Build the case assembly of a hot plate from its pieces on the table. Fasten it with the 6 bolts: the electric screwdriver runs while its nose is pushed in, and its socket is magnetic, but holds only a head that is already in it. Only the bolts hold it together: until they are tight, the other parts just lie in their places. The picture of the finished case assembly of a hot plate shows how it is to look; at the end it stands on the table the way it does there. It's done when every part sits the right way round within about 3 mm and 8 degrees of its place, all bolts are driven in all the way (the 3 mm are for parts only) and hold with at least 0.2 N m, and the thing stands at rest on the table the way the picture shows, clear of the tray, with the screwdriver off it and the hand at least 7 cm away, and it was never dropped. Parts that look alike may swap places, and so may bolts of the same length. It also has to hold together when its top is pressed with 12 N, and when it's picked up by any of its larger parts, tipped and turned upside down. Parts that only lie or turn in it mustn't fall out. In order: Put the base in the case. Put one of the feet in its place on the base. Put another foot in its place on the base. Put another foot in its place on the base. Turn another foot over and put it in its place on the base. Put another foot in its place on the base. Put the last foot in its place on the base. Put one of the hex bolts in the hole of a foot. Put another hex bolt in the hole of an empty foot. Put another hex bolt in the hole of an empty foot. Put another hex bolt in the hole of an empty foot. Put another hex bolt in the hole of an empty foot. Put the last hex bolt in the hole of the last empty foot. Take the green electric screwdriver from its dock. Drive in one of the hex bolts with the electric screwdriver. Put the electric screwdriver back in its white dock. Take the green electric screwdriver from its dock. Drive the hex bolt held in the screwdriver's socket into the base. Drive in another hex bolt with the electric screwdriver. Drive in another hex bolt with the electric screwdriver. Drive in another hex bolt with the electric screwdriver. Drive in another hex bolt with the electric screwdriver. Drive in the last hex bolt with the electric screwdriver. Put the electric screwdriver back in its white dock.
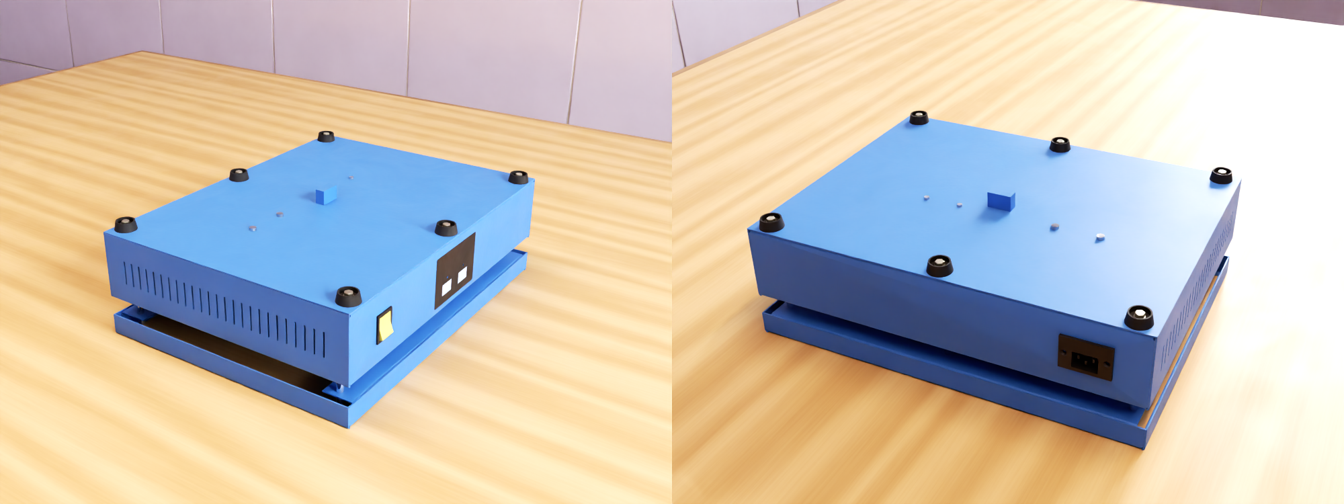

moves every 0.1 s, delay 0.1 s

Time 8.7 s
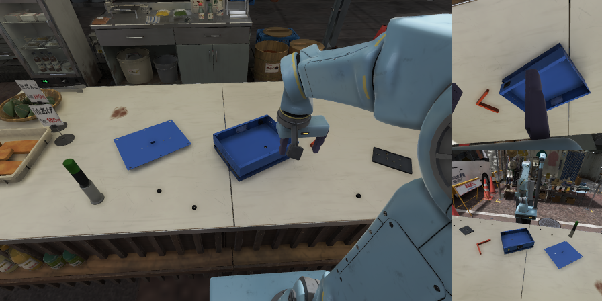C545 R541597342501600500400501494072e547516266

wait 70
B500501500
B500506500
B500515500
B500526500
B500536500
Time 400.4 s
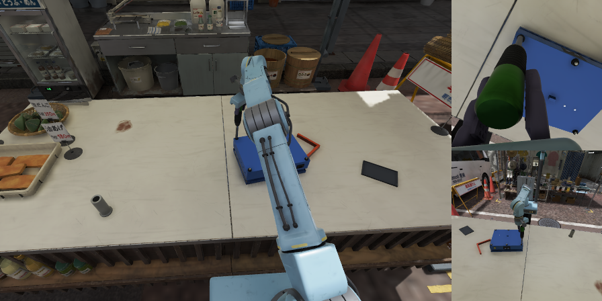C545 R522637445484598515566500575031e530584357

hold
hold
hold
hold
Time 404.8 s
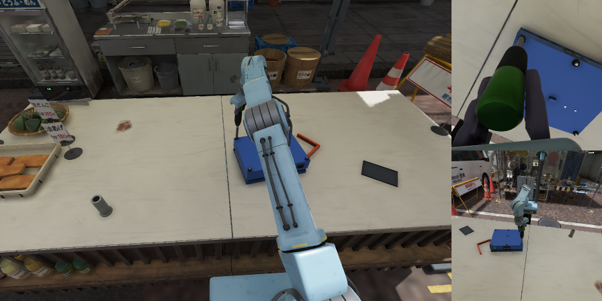C545 R522638445483598514566500575031e531584357

R500503502
hold
hold
R500504503
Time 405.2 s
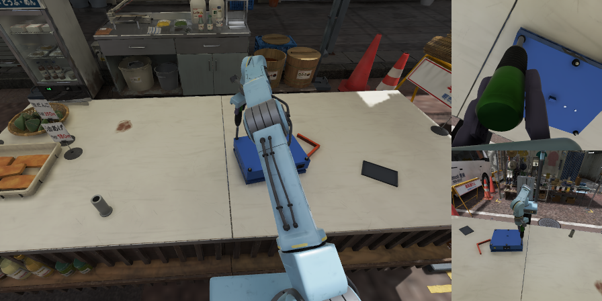C545 R522637445484598514566500575031e530584357

hold
hold
hold
hold
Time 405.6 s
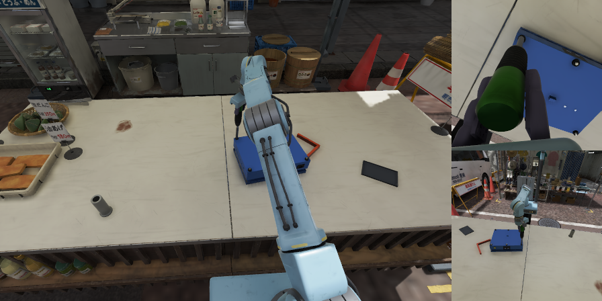C545 R522638445483598515566500575031e530584357

hold
hold
hold
hold
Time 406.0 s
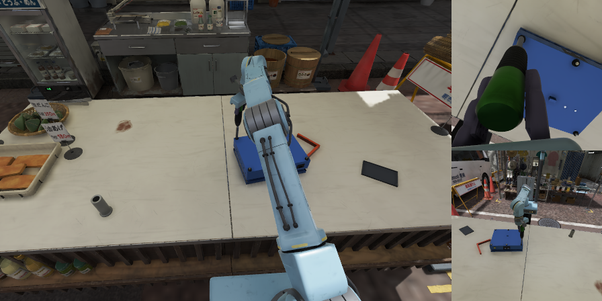C545 R522637445483598515566500575031e530584357

hold
hold
hold
hold
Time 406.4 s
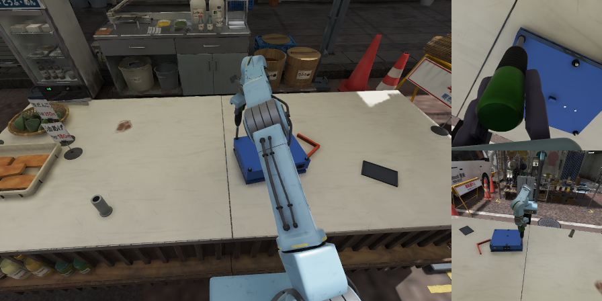C545 R522637445484598515566500575031e530584357

hold
hold
hold
hold
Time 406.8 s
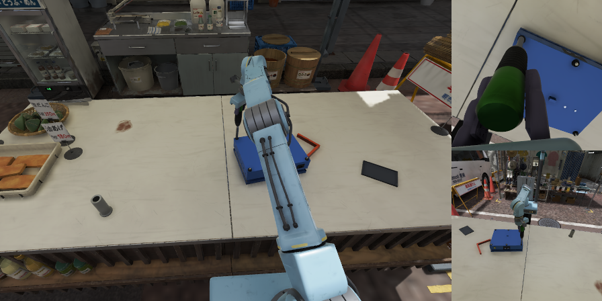C545 R522637445484598515566500575031e530584357

R500504503
hold
hold
hold
